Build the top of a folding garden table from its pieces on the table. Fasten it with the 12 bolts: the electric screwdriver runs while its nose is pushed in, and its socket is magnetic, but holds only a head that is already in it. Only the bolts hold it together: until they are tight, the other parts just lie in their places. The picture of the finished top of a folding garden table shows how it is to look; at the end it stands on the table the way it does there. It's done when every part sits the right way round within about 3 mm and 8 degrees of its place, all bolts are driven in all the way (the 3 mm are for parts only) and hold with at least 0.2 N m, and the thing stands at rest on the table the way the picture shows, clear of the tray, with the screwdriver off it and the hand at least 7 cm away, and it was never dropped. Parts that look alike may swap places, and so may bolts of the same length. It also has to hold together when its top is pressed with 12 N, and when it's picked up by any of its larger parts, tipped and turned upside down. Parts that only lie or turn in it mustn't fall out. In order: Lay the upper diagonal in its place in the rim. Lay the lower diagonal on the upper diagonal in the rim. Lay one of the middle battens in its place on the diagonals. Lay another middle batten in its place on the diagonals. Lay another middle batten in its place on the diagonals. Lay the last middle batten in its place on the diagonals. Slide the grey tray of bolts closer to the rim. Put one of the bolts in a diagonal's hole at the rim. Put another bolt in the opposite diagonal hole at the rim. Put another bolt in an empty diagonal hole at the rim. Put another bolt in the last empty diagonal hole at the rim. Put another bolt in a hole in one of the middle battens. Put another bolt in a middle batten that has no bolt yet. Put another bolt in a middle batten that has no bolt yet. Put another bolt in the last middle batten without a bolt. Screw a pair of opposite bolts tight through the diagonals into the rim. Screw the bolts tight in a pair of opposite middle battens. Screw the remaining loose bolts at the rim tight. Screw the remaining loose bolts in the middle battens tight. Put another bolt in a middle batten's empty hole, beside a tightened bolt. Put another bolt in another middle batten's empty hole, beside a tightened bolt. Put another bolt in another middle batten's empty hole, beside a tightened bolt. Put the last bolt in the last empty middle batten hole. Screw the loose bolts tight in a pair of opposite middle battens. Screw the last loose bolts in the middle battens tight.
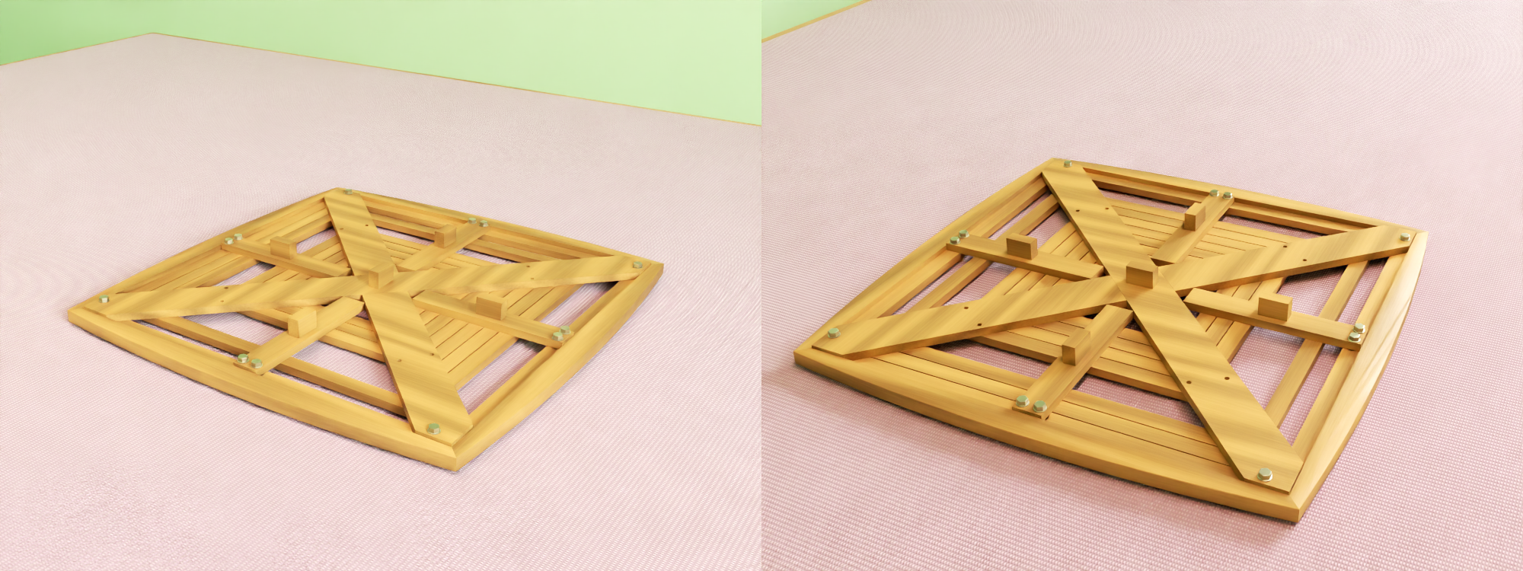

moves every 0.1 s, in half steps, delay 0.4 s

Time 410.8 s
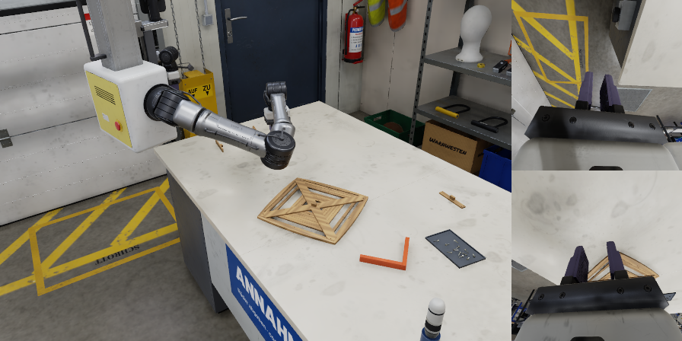C530 R514686637500600499598500519028e510661557 L392673745501600499538499408016e311634755

R523534582502504498500
R523536582
R523536584
R525536584500502500500
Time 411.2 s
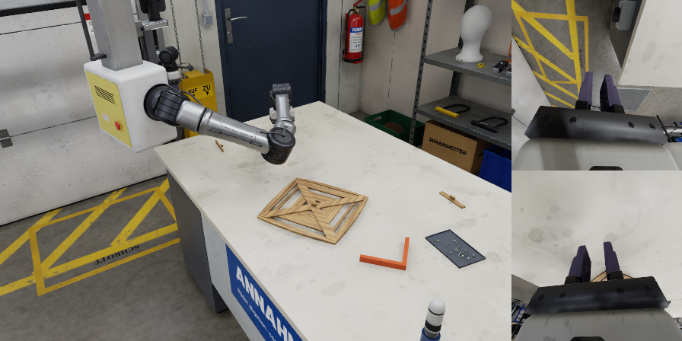C530 R519694655499600499598501518024e510666574 L392673745501600499538499408016e311634755

R523532578
R521530568502502498500
R517522550502502498500
R510514532
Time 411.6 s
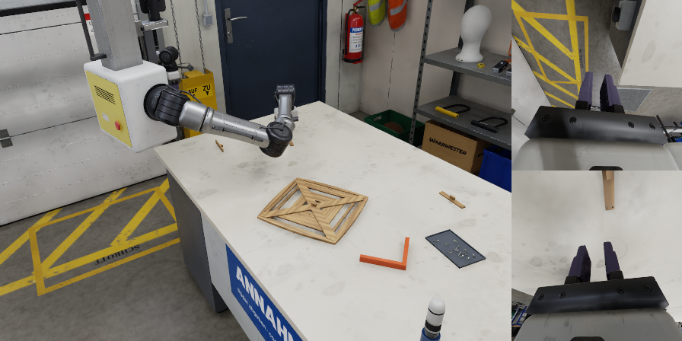C530 R524702673499600499599501516024e509669592 L392673745501600499538499408016e311634755

R504508516
R502504506
hold
hold
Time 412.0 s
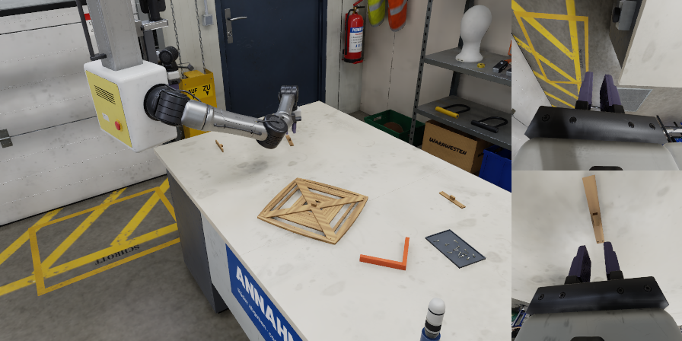C530 R528707686500600499599501515024e505668608 L392673745501600499538499408016e311634755

hold
hold
hold
hold
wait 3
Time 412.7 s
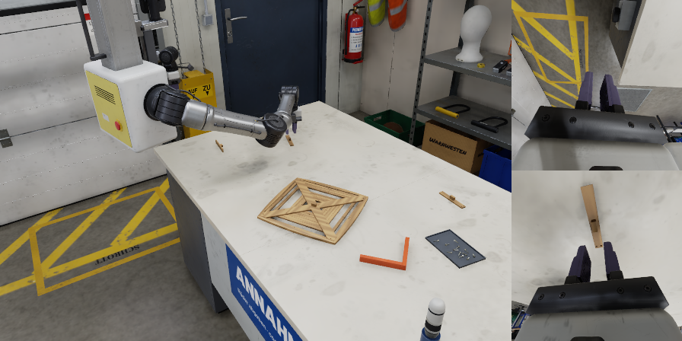C530 R529708688500600500599500515024e505668610 L392673745501600499538499408016e311634755

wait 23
R498506504
R498516510500500500491
R496530516
R496538518
R496538514
R498534510
R500526506
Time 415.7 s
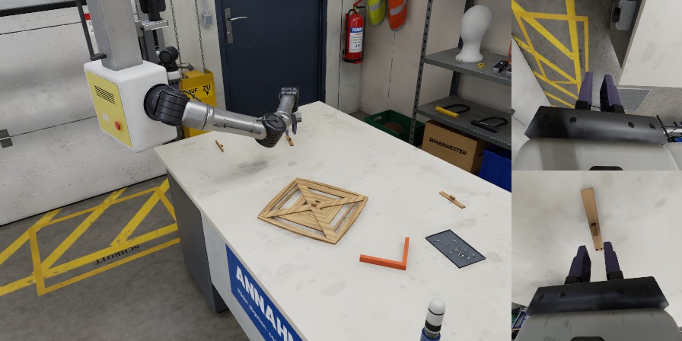C530 R529710689500600500599500515024e504668611 L392673745501600499538499408016e311634755

R500518502
R500512500
R500508500
hold
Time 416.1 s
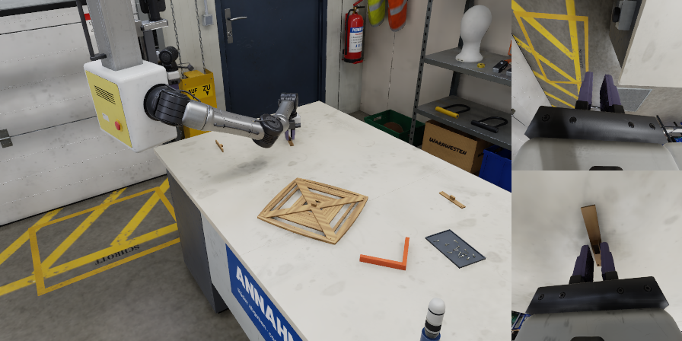C530 R528718692500600500599500515015e501670615 L392673745501600499538499408016e311634755

R500500500500502500485
hold
hold
hold
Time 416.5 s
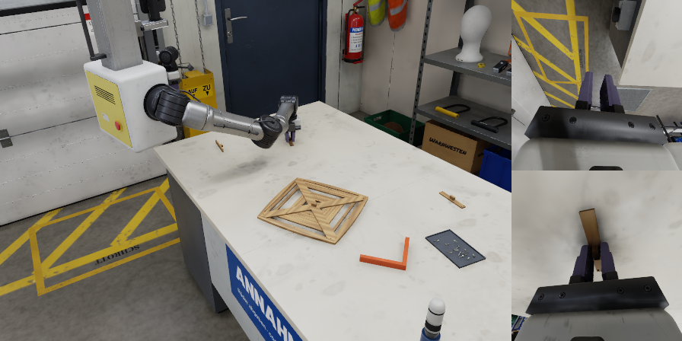C530 R528721692500600500599500515015e501671615 L392673745501600499538499408016e311634755

hold
hold
hold
hold
